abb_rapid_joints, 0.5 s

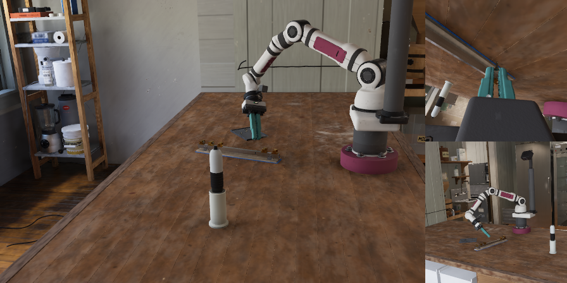R joints 35 61 76 0 96 -19, 367 -115 52, -14 69 -71, -88 -41 -22, 6. Camera 206 1356 516, 20 -93 -31, -98 -20 -4
MoveAbsJ [35.0,61.1,75.8,-0.2,96.0,-19.0], vmax, fine, tool0;
g_MoveTo 6.2;

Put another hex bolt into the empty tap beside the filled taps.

MoveAbsJ [35.2,68.8,66.7,9.0,105.6,-7.5], vmax, fine, tool0;
g_MoveTo 5.4;
